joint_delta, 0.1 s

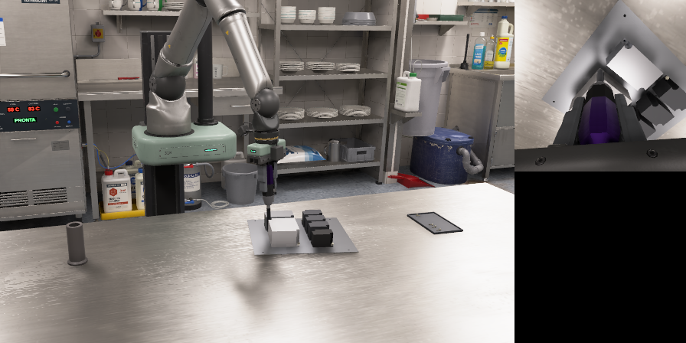R joints -18 36 5 114 -5 27 -5, 482 189 148, 6 4 -100, -53 85 0, 31. Torso joints 583. Base. Camera 1755 -285 595, -90 31 -29, 32 95 2

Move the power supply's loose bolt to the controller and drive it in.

R496504496500497495503490
